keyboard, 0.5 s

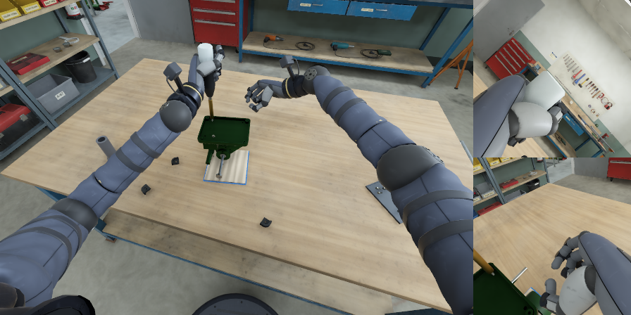R 36 419 572, -70 69 -21, -29 0 96, 7, tips 17 32 106, 18 63 108, 6 44 74, -10 40 66, -21 39 60. L -24 256 560, 86 -8 50, 50 19 -84, 0, tips 37 -65 103, 20 -35 73, 5 -33 73, -9 -28 70, -20 -28 68. Base. Head 7 50. Camera 636, 0 77 64, 100 0 0

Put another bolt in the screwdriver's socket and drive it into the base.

L> d1 f5
